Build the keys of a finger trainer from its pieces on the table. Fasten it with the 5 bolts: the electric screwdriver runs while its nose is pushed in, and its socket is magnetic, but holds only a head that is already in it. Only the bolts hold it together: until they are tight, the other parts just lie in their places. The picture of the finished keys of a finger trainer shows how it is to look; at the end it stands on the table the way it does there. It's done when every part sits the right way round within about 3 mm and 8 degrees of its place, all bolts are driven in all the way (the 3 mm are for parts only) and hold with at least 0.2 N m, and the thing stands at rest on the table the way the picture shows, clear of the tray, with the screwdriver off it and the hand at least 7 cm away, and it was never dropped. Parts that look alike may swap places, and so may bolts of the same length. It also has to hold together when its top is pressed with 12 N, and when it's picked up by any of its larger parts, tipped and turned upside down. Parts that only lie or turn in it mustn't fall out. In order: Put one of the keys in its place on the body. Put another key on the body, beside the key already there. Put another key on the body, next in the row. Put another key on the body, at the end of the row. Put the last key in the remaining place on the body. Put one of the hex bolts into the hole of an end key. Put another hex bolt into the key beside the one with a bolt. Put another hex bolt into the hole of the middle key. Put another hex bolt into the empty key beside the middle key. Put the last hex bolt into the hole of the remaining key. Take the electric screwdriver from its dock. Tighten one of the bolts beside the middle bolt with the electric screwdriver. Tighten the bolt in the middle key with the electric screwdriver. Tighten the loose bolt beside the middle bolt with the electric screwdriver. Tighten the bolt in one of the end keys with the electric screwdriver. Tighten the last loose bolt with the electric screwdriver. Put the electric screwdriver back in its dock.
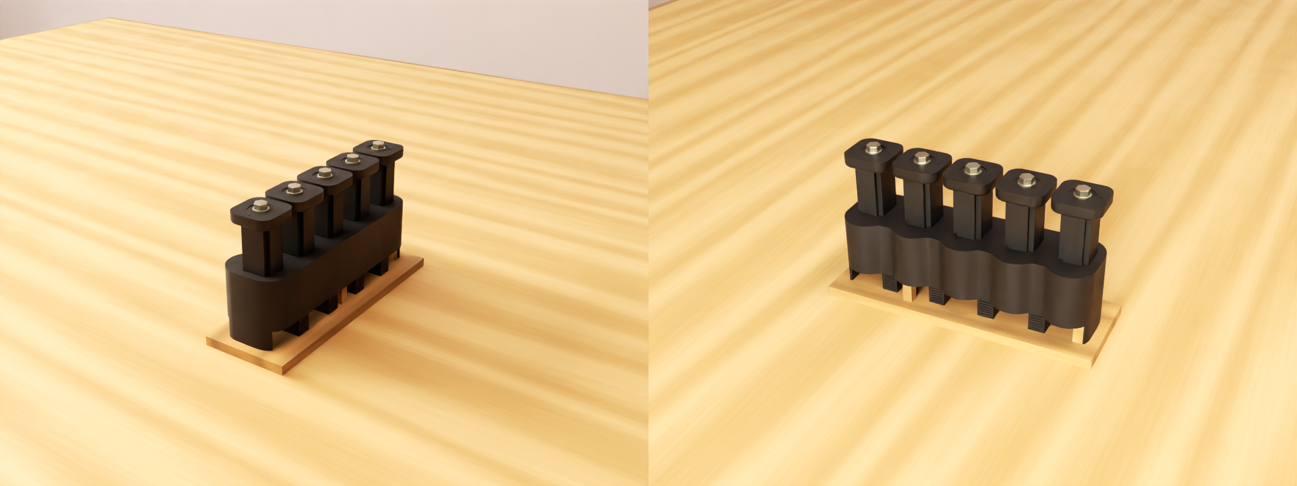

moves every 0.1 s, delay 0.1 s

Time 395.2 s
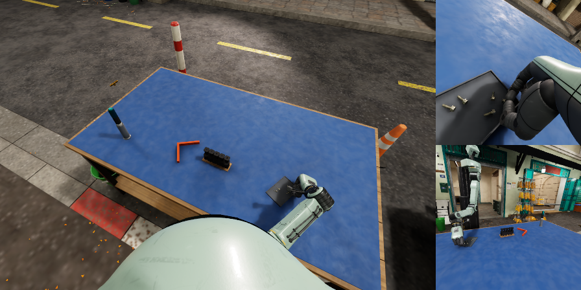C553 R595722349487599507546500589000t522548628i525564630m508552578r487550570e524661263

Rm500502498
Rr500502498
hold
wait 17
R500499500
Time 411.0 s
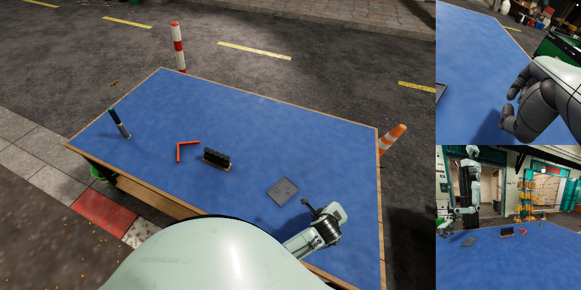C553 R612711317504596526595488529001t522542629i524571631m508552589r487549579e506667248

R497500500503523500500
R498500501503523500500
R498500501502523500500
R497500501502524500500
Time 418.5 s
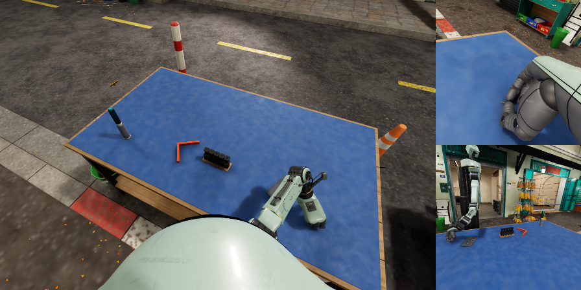C553 R611723316538593506513501401000t522546629i524568631m508552589r487549579e527656278

Rm500500498r500500498
R500501500
Rt500501500m500500498r500500498
Ri500499500m500500498
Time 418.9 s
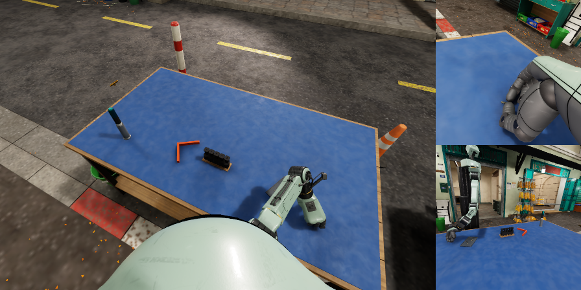C553 R611723316538593506513501401000t522545628i525567630m508552588r487549578e527656278

Rr500500499
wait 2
Rr500500499
Rm500500499
hold
Rt501501499m500500499r500501499
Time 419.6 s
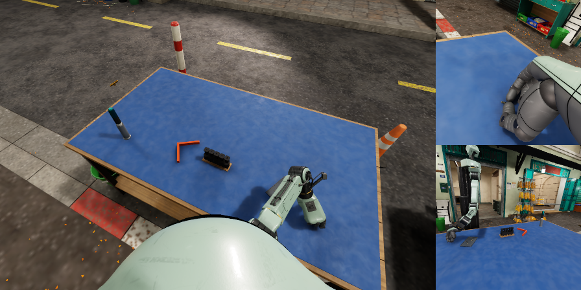C553 R611723316538593506513501401000t522545629i524568631m508552585r487549576e527656278

Rm500500499
Ri500498499
Rt500501500
hold
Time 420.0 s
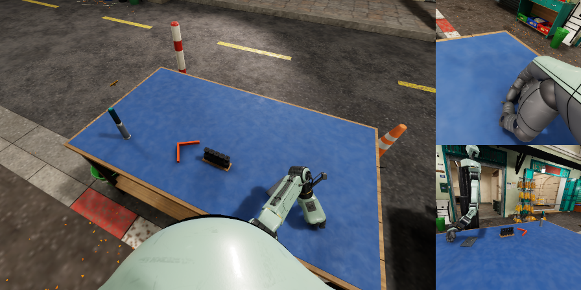C553 R611723316538593506513501401000t522545628i525567631m508552584r487550575e527656278

R500499500i500499499
Rt500501500m500500501
R500498500r500499501
R500497500
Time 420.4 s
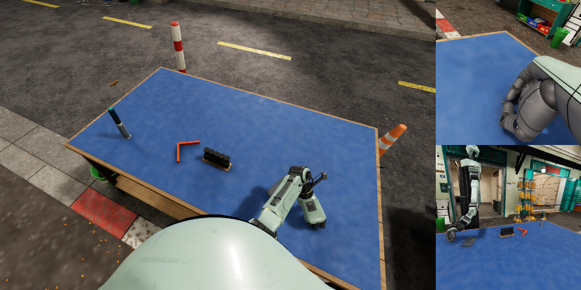C553 R611723316537593506513501401000t522545629i525567630m508552585r487549575e527656278

R500496500m500500501
R500495500r500500501
R500494500m500500501
R500494499
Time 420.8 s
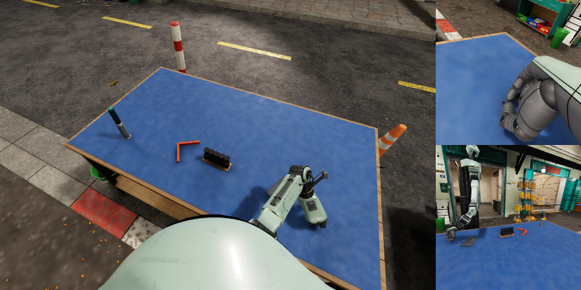C553 R611721316538593506513501401000t522545629i525567630m508552586r487549576e527656278

hold
R500499500
Rm500500501
hold
hold
hold
Rr500500501
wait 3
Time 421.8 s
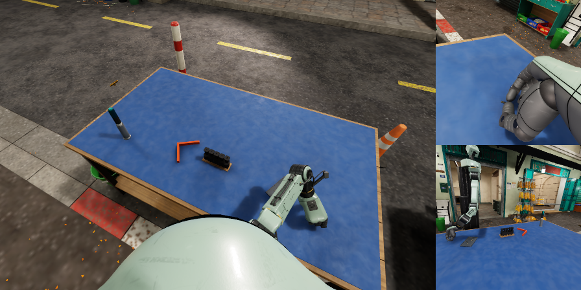C553 R611720316538593506513501401000t522545629i525567630m508552587r487549578e527656278

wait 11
R500499500
R499490500
R498479501499499500500
R494471505496495501500
R488467510493492502500
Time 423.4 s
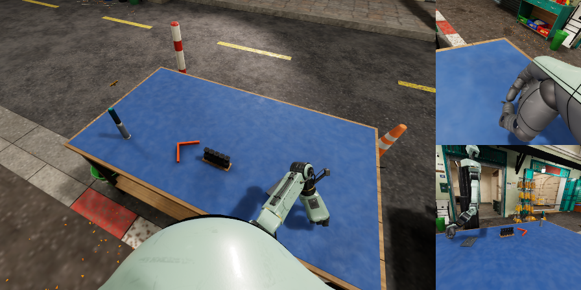C553 R611713316537593505515500401000t522545629i525567630m508552587r487549578e526657277

R481470514490489502500
R477477516489486501500
R475483517488486501500
R475487517487486502500
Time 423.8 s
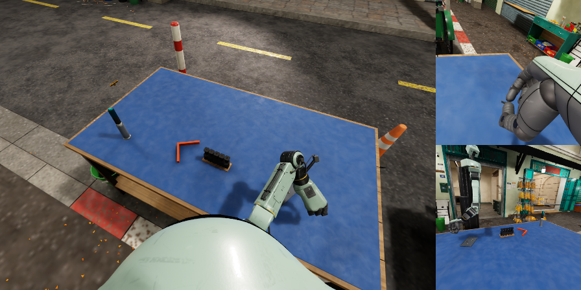C553 R602701322535594498533486407000t522545629i525567630m508552587r487549578e522658278

R475489517488486502500
R475490517488486502500
R475491518488485502500
R475492519489485502500
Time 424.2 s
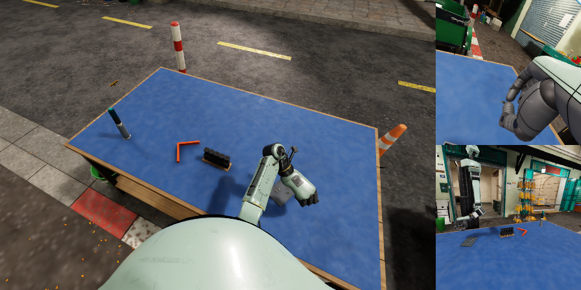C553 R591696329534593487553470420000t522545629i525567630m508552587r487549578e516658280

R475493518489486502500
R476494517488486503500
R476495517488486503500
R476496517489486502500
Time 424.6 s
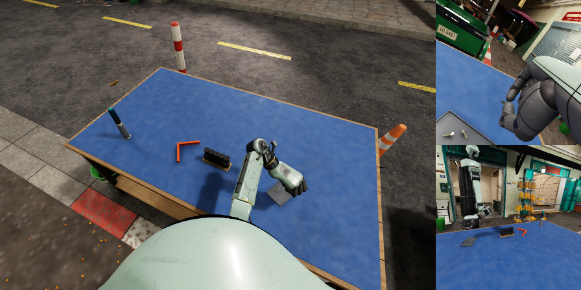C553 R580693336534591478570460441000t522545629i525567630m508552587r487549578e510658282

R476496517489486502500
R476496517488486502500
R475496517488486502500
R475497517489486502500
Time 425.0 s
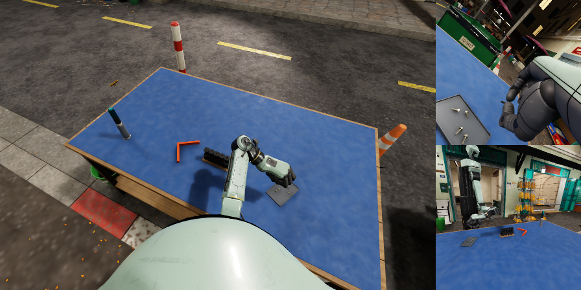C553 R568691345538587468582452469000t522545629i525567630m508552587r487549578e504658284

R476498517489485502500
R476498516489486503500
R476498516489486503500
R476499516489486502500
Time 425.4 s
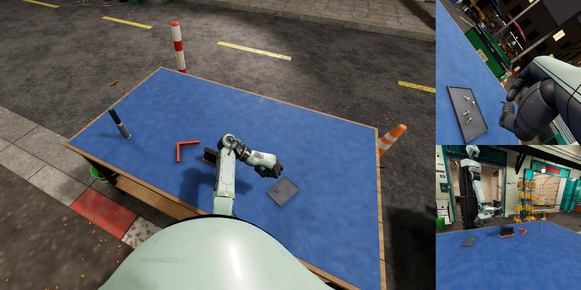C553 R558689351542583463587452493000t522545629i525567630m508552587r487549578e501658284

R476500516489486502500
R476500517489485502500
R475500517488485502500
R475501518488486503500
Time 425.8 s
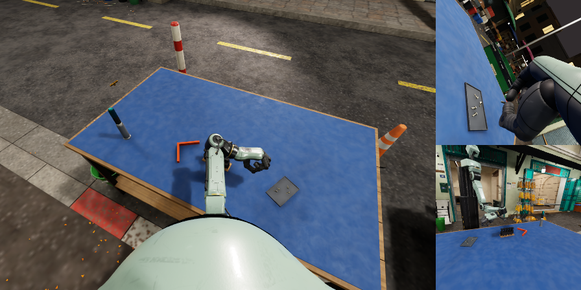C553 R547689358549577459587456522000t522545629i525567630m508552587r487549578e496658285

R475501518489486503500
R475502516489486502500
R476502516489486502500
R477502517489486503500
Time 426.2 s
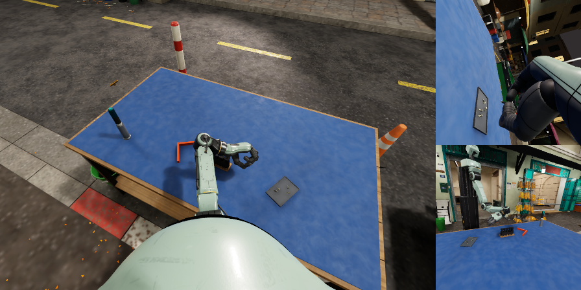C553 R536690366556570457581465547000t522545629i525567630m508552587r487549578e492657287

R476503516489486503500
R476504515489486502500
R476504515489485502500
R475504515489485503500
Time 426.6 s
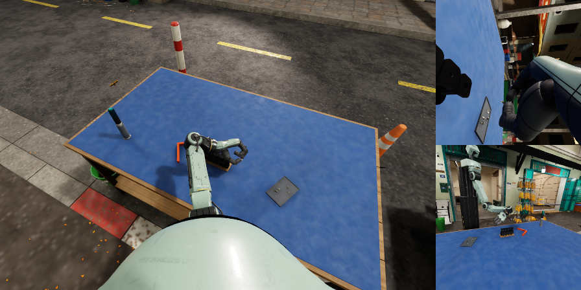C553 R526691373564564458569477569000t522545629i525567630m508552587r487549578e488656289

R475504514489486503500
R475505514489487502500
R479507512491489502500
R484508510493491502500
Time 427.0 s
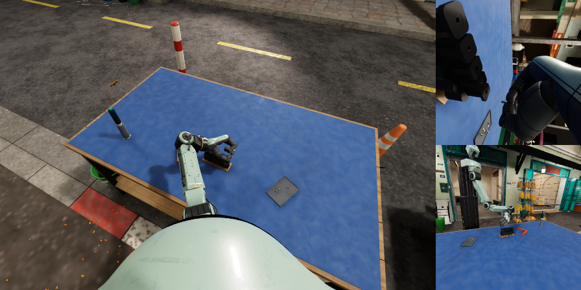C553 R515693379571559461553493585000t522545629i525567630m508552587r487549578e484654291

R490508507495493502500
R493508504497496501500
R497506501499498501500
R499502500500499501500
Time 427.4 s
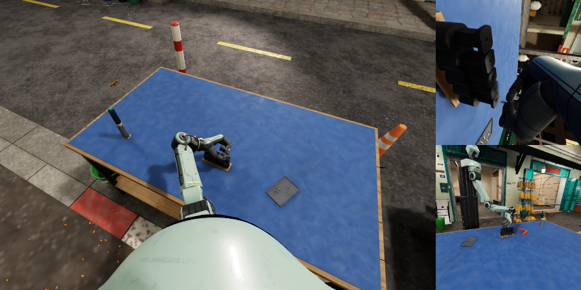C553 R511696382573557463545500589000t522545629i525567630m508552587r487549578e482653293

R500500500
hold
hold
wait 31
R500501500
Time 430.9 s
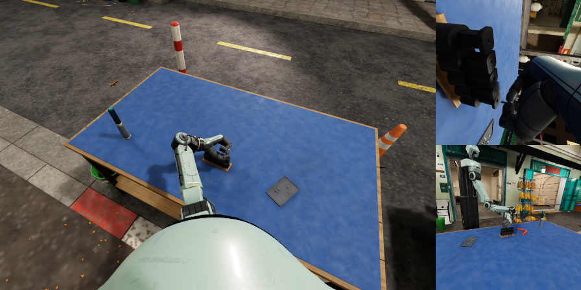C553 R511696382573558464545500589000t522545629i525567630m508552587r487549578e482653293

R501502500
R501502500
R500502500
hold
